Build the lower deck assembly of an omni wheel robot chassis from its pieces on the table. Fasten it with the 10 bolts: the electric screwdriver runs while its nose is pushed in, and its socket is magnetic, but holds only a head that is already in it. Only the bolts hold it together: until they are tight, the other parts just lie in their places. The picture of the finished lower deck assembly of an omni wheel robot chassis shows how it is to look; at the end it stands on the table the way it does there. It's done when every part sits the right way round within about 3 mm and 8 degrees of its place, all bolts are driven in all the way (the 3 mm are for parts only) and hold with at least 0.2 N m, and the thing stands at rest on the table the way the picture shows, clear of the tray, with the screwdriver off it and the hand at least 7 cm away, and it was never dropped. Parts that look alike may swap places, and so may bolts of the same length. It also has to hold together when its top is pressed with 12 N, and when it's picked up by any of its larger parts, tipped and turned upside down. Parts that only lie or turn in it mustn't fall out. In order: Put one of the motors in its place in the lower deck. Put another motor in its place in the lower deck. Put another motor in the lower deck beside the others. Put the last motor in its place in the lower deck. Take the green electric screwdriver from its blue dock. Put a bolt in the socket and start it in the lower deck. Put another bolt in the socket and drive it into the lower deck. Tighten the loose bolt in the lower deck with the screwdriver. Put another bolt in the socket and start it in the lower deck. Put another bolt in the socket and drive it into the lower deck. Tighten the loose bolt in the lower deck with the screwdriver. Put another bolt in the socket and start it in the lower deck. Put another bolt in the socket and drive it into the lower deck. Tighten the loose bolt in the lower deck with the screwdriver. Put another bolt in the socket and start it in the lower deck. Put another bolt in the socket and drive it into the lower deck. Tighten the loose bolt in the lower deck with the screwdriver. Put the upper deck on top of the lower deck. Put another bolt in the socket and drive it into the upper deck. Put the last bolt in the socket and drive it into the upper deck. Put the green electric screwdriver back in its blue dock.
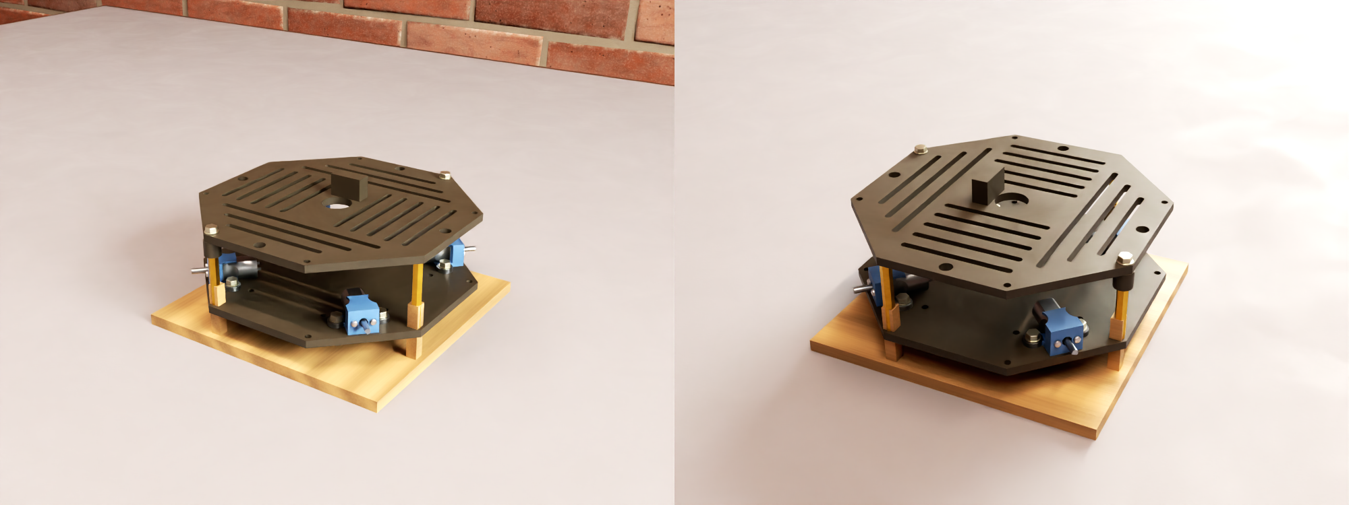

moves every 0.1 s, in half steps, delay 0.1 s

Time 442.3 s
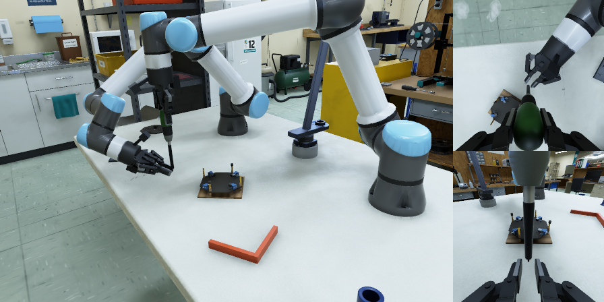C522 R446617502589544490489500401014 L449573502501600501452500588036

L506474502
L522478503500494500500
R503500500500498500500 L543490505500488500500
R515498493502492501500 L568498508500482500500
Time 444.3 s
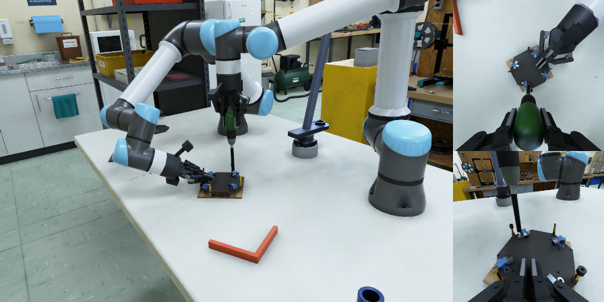C522 R480623498586545524524505403006 L499580508500600500417500556036

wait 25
L501500498
L500502497
L498502499
L499504502
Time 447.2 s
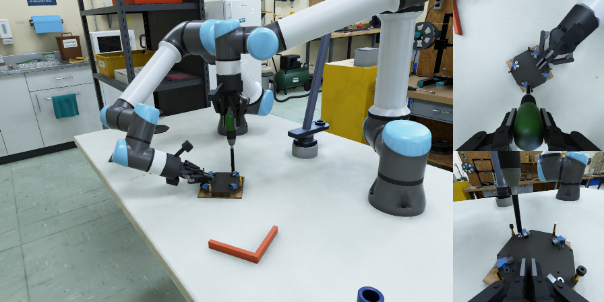C522 R480623498586545524524504403006 L499581508500600500417500556036

L500504500
L500502500
hold
hold
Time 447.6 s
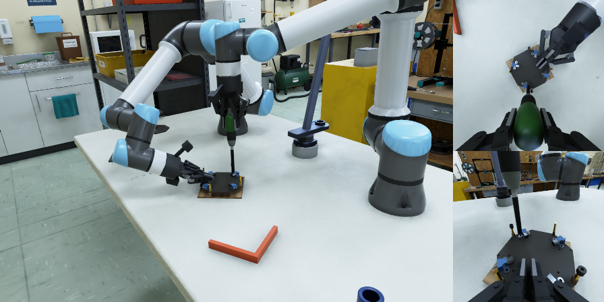C522 R480623498586545524524504403006 L499582508500600500417500556036

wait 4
L500500500
hold
L500500500
L500502500
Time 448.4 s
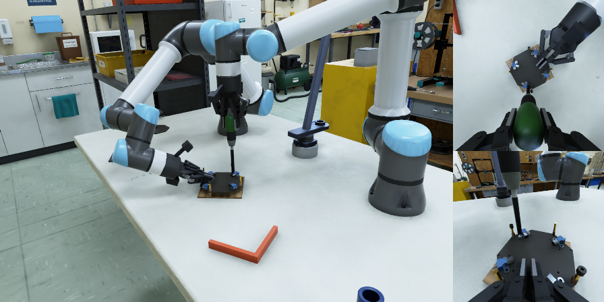C522 R480623498586545524524504403006 L499582508500600500417500556036

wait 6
L500500500
hold
hold
L500500500
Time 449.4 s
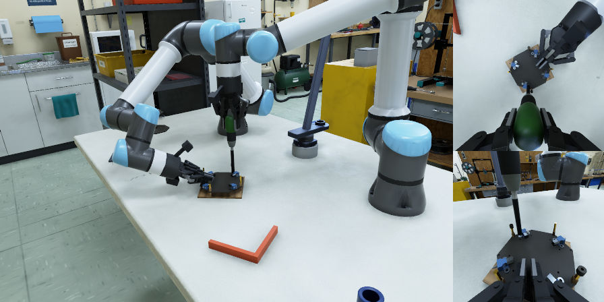C522 R480623498586545524524504403006 L499582508500600500417500556036

L500502500
hold
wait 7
L500504500
L500510500
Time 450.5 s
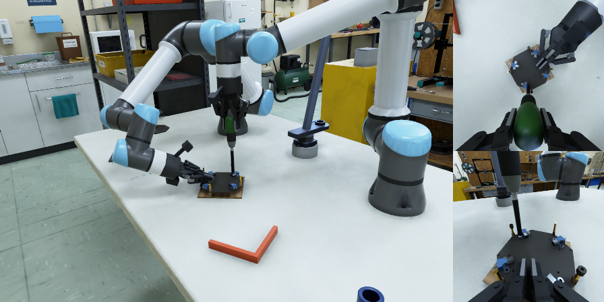C522 R480623498586545524524504403006 L499583508500600500417500556036

L500512500
hold
hold
hold
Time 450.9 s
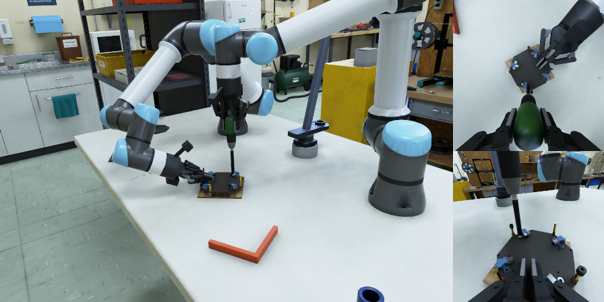C522 R480623498586545524524504403006 L499583508500600500417500556036

hold
hold
hold
hold
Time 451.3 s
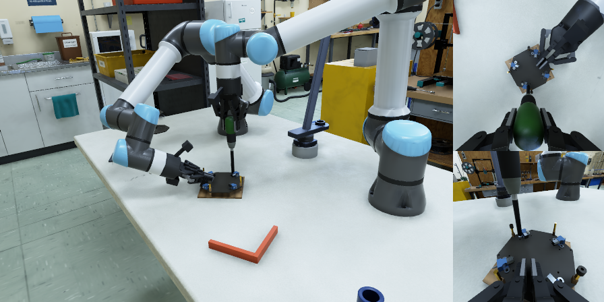C522 R480623498586545524524504403006 L499583508500600500417500556036

hold
hold
L500504500
L501500498
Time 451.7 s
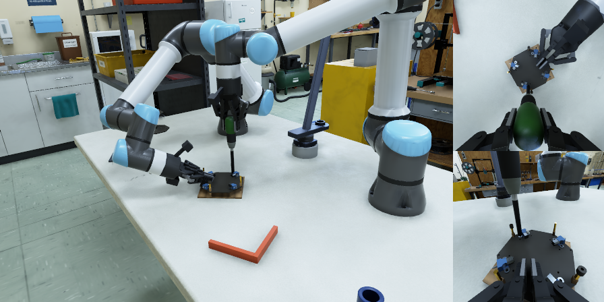C522 R480623498586545524524504403006 L499583508500600500417500556036

L501498498
hold
L500502500
hold
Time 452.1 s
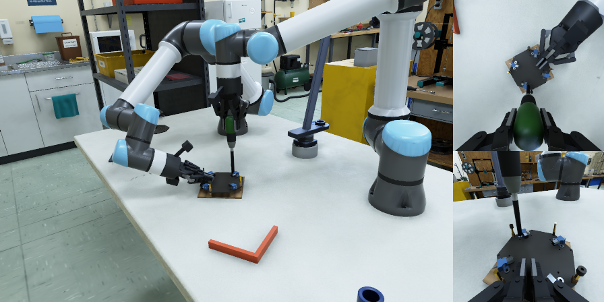C522 R480623498586545524524504403006 L499583508500600501417500556036

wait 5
L496502502500500497500
L494504505498500496500
L494504505496500495500
L494502505496500495500
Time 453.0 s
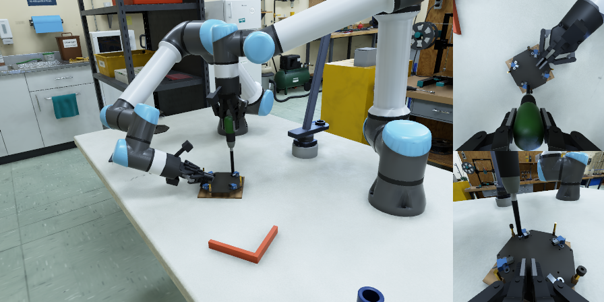C522 R480623498586545524524504403006 L498583509502600499417503556036

L495502504498500496500
L495504504498500496500
hold
L500502500
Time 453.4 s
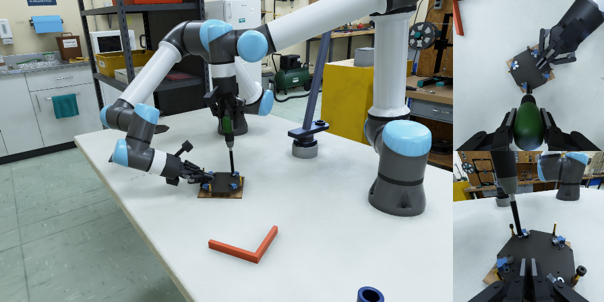C522 R480623498586545524524504403006 L497583510505600497417506556036

hold
hold
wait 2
L500506500
L500508500
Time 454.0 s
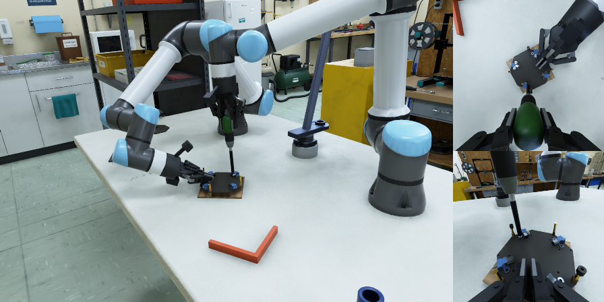C522 R480623498586545524524504403006 L497583510505600497417506556036

L500508500
hold
hold
L500506500
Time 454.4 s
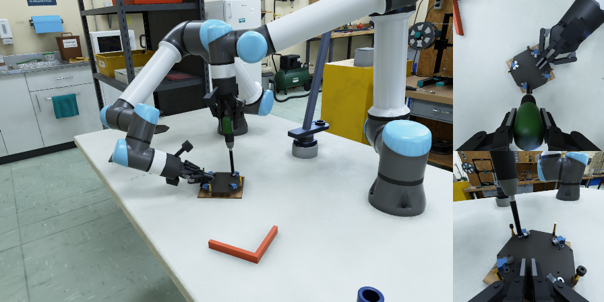C522 R480623498586545524524504403006 L497584510505600497417506556036

hold
hold
L500506500
hold
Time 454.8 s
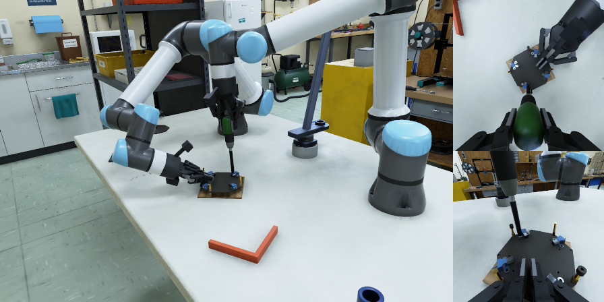C522 R480623498586545524524504403006 L497584510505600497417506556036

hold
L501506498
hold
L500506500
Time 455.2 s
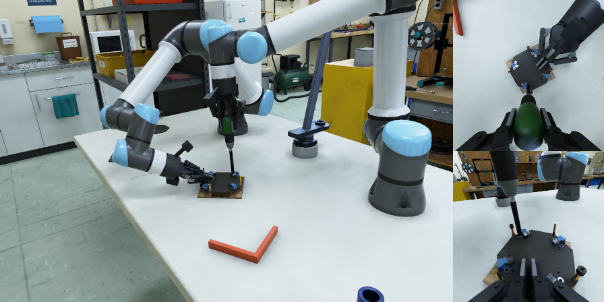C522 R480623498586545524524504403006 L497584509505600497417505556036

hold
hold
L500506500
hold
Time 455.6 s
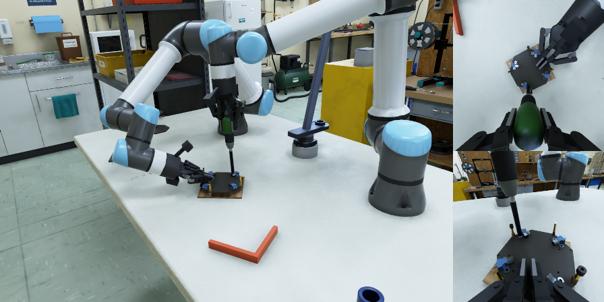C522 R480623498586545524524504403006 L497584510505600497417506556036

hold
L501508498
hold
hold
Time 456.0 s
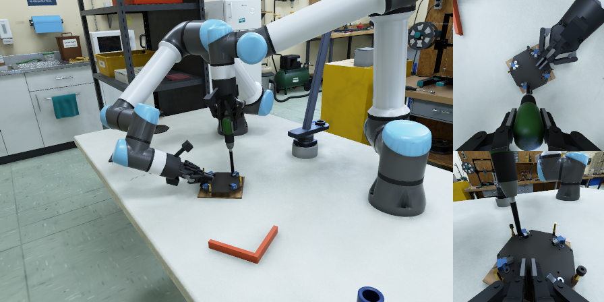C522 R480623498586545524524504403006 L497584509505600497417506556036

L500506500
hold
L500508500
hold
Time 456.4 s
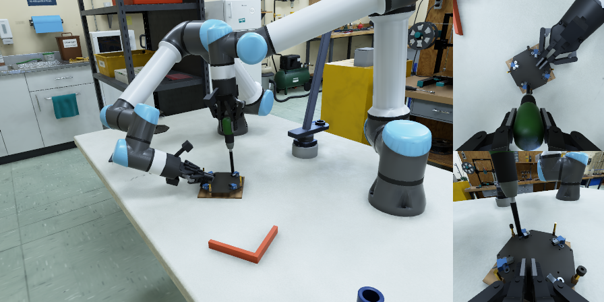C522 R480623498586545524524504403006 L497584509505600497417506556036

hold
hold
hold
hold
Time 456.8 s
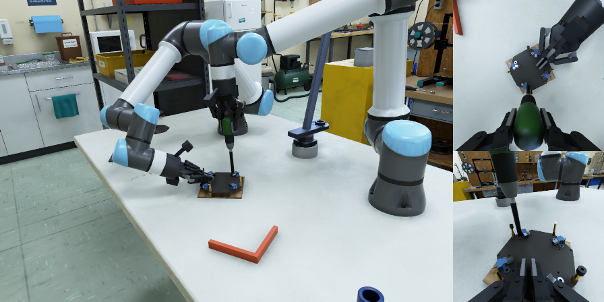C522 R480623498586545524524504403006 L497585510505600497417506556036

L500508500
hold
hold
hold
